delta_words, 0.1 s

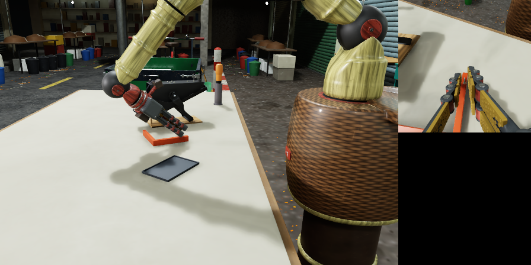R -67 348 1091, 64 63 44, 56 0 -83, 13. Base. Camera 400, 0 31 95, 100 -1 0

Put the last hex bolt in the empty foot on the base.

R left 1 down 5 near 2 tipaway 8 tipright 12 B500500500
